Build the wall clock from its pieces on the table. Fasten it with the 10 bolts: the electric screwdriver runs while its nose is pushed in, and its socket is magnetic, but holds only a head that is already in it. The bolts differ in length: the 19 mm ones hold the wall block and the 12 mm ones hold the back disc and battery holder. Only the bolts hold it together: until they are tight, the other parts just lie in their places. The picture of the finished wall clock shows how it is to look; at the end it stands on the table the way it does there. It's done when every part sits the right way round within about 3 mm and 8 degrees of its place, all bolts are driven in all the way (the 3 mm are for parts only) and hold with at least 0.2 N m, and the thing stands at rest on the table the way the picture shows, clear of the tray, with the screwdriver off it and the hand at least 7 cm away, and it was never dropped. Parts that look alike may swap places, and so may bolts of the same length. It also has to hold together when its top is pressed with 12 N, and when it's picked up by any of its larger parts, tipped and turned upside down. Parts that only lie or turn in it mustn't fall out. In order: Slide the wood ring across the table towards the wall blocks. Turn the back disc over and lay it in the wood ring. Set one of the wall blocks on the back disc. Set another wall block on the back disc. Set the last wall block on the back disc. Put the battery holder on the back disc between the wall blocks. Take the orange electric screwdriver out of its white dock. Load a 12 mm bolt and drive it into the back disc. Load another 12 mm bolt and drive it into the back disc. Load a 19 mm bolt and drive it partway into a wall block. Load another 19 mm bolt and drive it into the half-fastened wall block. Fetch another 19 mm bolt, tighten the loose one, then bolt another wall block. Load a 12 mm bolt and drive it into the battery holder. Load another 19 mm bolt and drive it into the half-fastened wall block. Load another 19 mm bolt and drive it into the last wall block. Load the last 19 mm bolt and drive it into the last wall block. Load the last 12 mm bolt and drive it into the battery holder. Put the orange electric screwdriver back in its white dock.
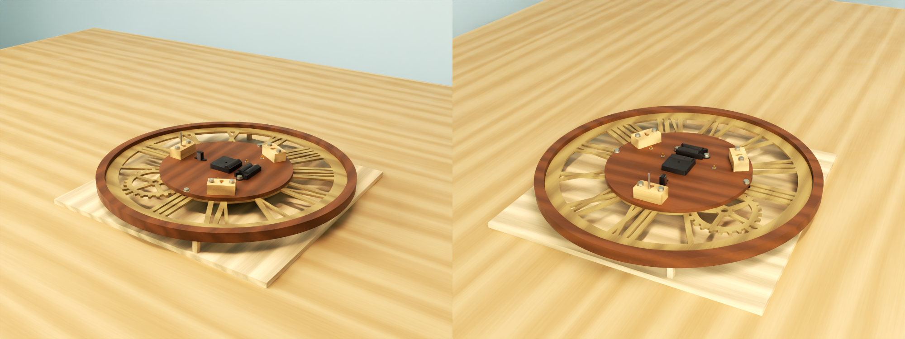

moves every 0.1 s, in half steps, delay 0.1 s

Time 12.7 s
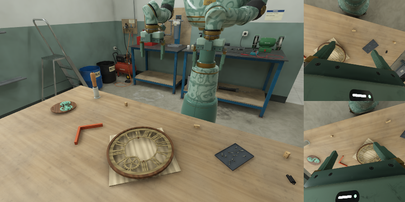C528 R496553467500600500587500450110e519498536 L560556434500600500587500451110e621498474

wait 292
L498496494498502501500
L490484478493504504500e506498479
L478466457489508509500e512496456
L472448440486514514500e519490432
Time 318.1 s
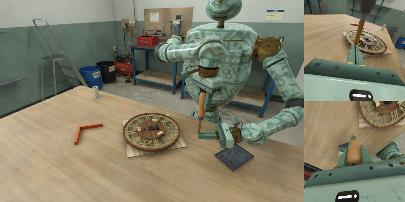C528 R547583387501600500478500597034e511540449 L548619387403517516516501599002e665596409

R503500501501592502500
R501500502500592500500
R503500501500590500500
R500498500502564499500
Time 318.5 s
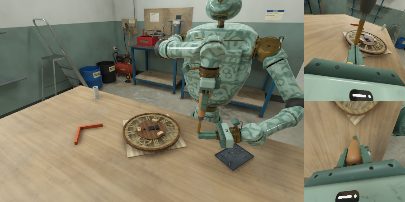C528 R547583387500600500537500593034e511536450 L548619387403517516516501599002e665596409

R501498502500528500500
hold
hold
hold
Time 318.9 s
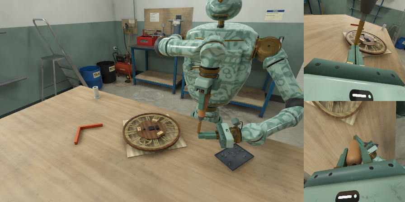C528 R547583387500600499563500578034e511534450 L548619387403516516516501599001e665596409

hold
hold
hold
hold
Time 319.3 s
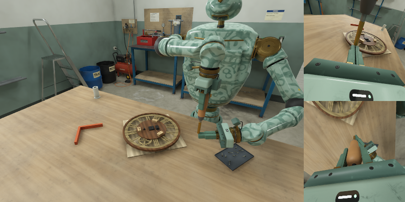C528 R547583387500600499563500578034e511534450 L548619387403516516516501599001e665596409

hold
hold
R501498502
hold
hold
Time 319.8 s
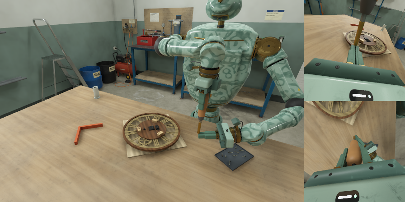C528 R547583387500600499563500578034e511534450 L548619387403516516516501599001e665596409

R501496502
R501494502
R501492502
R501492502
